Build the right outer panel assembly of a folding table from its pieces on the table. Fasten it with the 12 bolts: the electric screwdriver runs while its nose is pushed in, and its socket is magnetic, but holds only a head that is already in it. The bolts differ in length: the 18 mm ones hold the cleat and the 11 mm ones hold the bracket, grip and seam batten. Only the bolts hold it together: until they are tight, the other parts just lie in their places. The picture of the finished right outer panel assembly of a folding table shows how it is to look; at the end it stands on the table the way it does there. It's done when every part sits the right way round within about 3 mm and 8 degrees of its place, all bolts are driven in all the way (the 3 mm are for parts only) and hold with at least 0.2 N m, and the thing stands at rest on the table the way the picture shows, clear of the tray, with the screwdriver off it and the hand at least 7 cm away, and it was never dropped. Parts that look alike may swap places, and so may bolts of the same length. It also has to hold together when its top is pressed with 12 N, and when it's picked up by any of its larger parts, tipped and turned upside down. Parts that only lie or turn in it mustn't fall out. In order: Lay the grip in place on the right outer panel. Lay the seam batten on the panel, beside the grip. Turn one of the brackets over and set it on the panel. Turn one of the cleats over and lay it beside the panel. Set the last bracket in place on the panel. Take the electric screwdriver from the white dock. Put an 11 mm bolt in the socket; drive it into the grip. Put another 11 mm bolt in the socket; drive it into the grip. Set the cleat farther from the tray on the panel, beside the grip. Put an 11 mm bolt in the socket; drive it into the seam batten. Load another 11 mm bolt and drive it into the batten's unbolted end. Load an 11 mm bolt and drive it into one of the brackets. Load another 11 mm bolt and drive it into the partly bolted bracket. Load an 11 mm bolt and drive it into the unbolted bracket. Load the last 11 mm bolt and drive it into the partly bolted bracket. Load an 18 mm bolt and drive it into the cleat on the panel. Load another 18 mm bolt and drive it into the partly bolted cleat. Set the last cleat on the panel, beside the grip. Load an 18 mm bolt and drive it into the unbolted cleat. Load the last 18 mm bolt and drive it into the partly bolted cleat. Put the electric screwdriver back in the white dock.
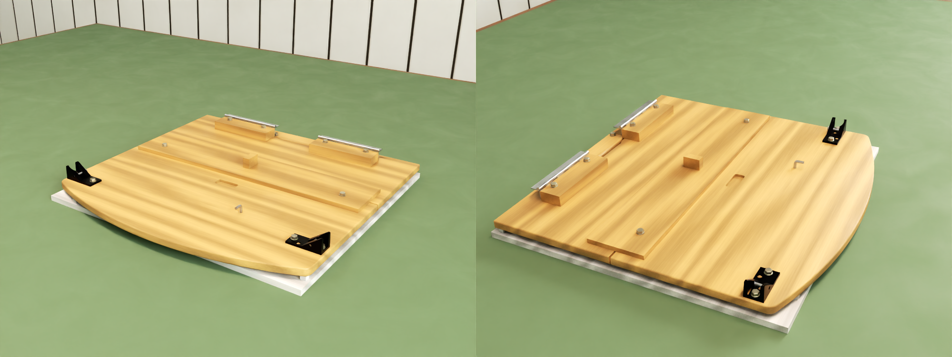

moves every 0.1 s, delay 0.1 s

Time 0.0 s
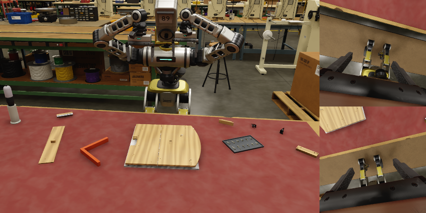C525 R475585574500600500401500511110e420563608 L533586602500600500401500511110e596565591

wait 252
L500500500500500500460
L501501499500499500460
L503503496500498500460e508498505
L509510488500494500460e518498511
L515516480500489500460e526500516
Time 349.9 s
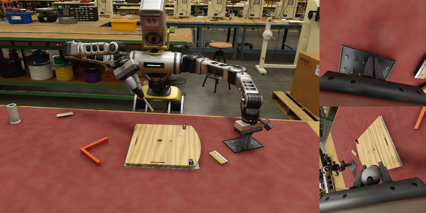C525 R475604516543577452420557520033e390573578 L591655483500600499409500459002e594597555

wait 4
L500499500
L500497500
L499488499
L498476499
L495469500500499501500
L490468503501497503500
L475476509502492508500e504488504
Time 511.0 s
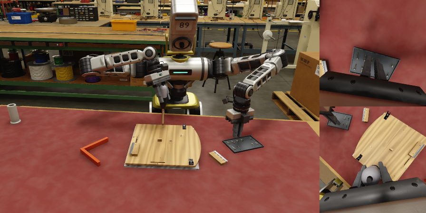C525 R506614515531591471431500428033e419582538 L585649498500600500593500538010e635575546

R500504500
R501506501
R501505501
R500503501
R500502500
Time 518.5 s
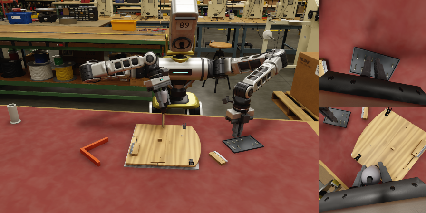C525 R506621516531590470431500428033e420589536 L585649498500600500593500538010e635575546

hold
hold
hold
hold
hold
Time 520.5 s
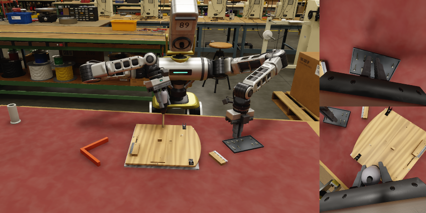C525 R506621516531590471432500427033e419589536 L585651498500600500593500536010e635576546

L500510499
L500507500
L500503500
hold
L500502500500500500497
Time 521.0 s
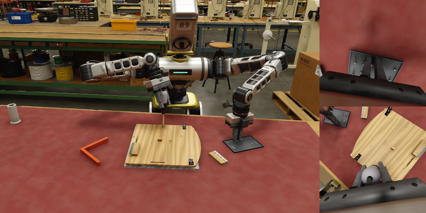C525 R506621516531590470431500428033e419589536 L585655498500600500594500534010e635578545

hold
hold
L500502500500500500497
hold
hold
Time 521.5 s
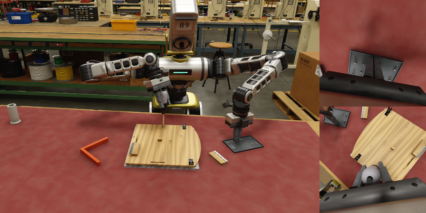C525 R506621516531590470431500428033e419589536 L585655498500600500594500534001e635578545

hold
hold
L500502500501500500509
hold
L500502500500500500500
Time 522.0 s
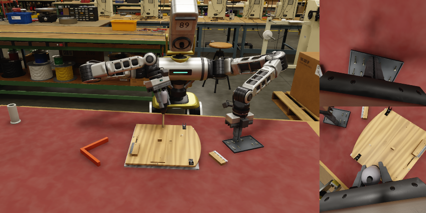C525 R506621516531590470431500428033e419589536 L585655498500600500594500534002e635578545

hold
hold
hold
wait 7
R501504500500498500500 L501501500500500500490
R501499501500495500500 L501499500
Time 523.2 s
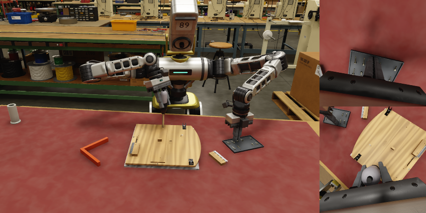C525 R506621516531590470431500428033e419589536 L585655498500600500594500534002e635578545

R501496501500495500500 L500496500
R501497501 L500492500
R501497500 L500489500
R501495500 L500488500
R500492501 L500488500
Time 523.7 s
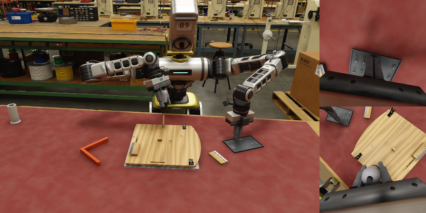C525 R506620516532591472435499424033e420589536 L585652498500600500594500534001e636577546

R499492501 L500490500
R499495500 L500494500
L500498500
R500499500
hold
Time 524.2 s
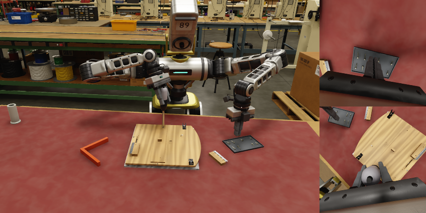C525 R506617516532590472435500424033e420588537 L585647498500600500594500534001e636575547

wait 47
R500499500 L500499500
R500497500 L500498500
R500492500 L499492500500501501500
R501484499500501499500 L498484499500504502500
R505479493501507496500 L492480497499512506500
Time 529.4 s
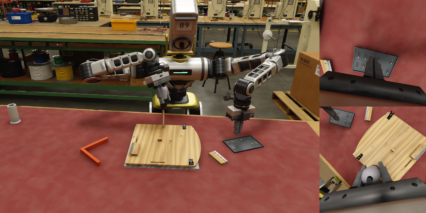C525 R506615516532590472435500424033e420587536 L585645498499600500595501533001e636575547

R510477482503515492500 L483483495497524512500
R516481472506523487500 L477489494494534517500e507509503
R520487465508530482500 L473495493491538519500
R522492459509535478500 L471497492487539520500
R524494454511536476500 L471498493484539520500
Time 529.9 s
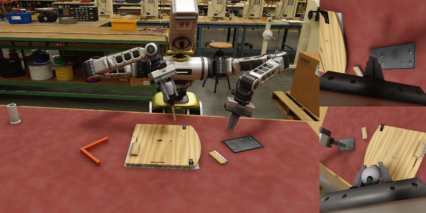C525 R514606503540585467413524456033e425584533 L574639495472596497594527479001e639578549

R523495456511533477500 L471497493481539520500
R519496463509526481500 L470496492477539521500
R512497475506518487500e508501494 L469495491473538521500
R506498488503510493500 L469494491470535521500
R502498496501504497500 L471494493470531519500
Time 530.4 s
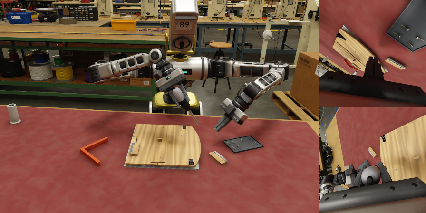C525 R524604484549577459417556505033e432586527 L558636490435576494541528413001e641590548

L474495494472524516500
L478496496479516512500
L482498498489509507500
L487499499495504503500
L493500499
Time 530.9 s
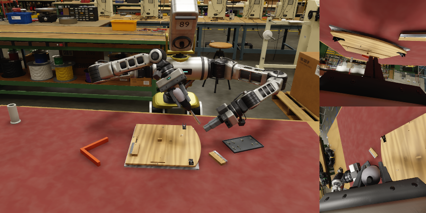C525 R524604484549576459418557507033e433586527 L546634487418557493507498400001e640601545

hold
hold
R500499500500500499500 L500500501
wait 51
L500499500
L498496500e499494498
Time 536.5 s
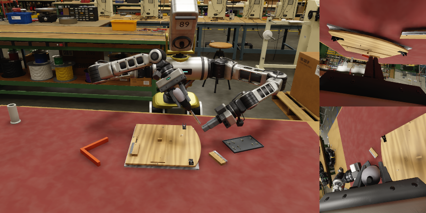C525 R524604484550576459418557507033e432586527 L545634487418557493507497400001e639601544

L497494500
L496493500
L496493501
L497495500
L498497500
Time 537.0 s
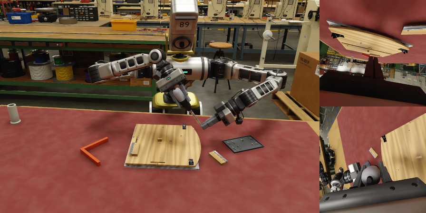C525 R524604484550576459418557507033e432587527 L543632487418557493507497400001e638599543

L498498500
hold
L498499500
L498500500
L498500500
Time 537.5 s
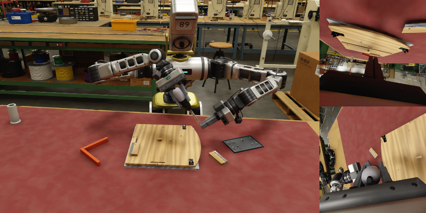C525 R524603484550576459418557507033e432586527 L543631487419558493507497400001e638598543

hold
hold
L500499500
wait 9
L500499501500500497500
L500498501500500493500
R501500500499498500500 L500497500501501490500
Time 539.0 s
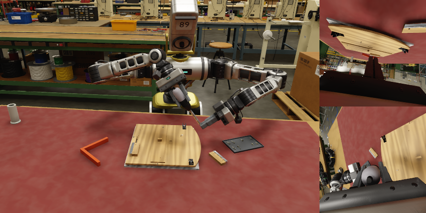C525 R524604484550576459418557507033e432586527 L543631487420559493507497400001e638598543

R501500500497496500500 L500497500503503489500
R502500500494493500500 L500498500504506491500
R502500500492488500500 L499498500506508496500
R502500500490485499500 L498498500507510500500
R502500500489485499500 L498499501508511501500
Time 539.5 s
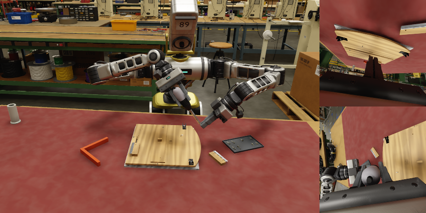C525 R525603484554573458418557493033e431588528 L543631487430571503499503400001e632593537

R503499501489485500500 L498498501508511501500
R503499500490484500500 L499499501508511501500
R502500500490484500500 L500500500507511501500
R501499501489485499500 L500500500507511501500
R501499501490486499500 L500499500507511500500
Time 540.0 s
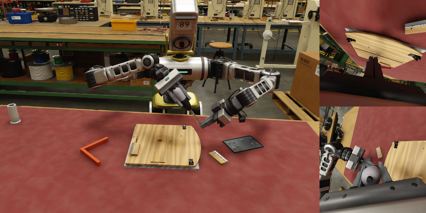C525 R526603484566565462425553459033e427594529 L543630487432568527479517404001e624595530

R501499501491486500500 L499499500507510500500
R501499501493489500500 L499500500505507500500
L500500500503503500500
R501500501499499500500
L500500500
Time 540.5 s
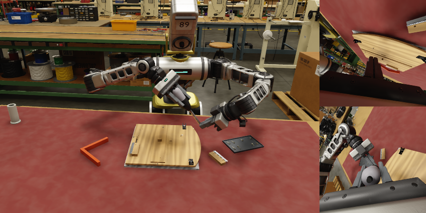C525 R526602484574559468436546438033e425598530 L543630488437565543465526410001e615596525

R500500500
hold
R500499500
hold
hold
hold
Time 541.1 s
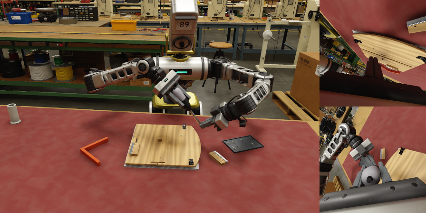C525 R526602484574559468436546438033e425598530 L543630488437565543465526410000e615596525

hold
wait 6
L500500500500500500514
hold
hold
hold
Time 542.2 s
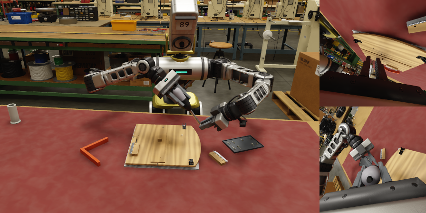C525 R526602484574559468436546438033e425598530 L543630487437565543465526410014e615596525

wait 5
L503500499
L506499497
L512497495
L517495493
R499500499500500501500 L515495493
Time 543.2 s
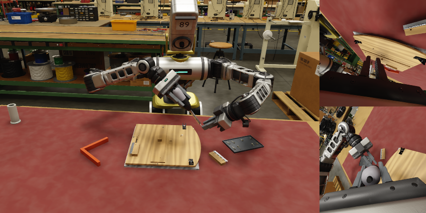C525 R526602484574559468436546438033e425598530 L546630486437565543465527410014e615596525

R497500496501501502500 L508497496500500500496
R489502486502505508500 L506496497499501500500
R479505474503509515500 L510494495498502499500
R471507464504513521500 L521496495492505497500
R466507458505515524500 L533502497485510495500e514488509
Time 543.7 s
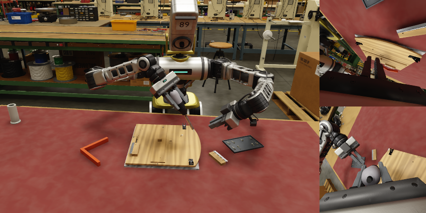C525 R520604476560571464424536446033e428594529 L553627483439566543463524410010e615595525

R464507457504516525500 L544510500478515492500
R463509459504516525500 L551516502473520489500
R470514469503513520500 L553517503473523486500
R482518482501508512500 L551516503475524485500
R491516492500503506500 L550516504477525484500
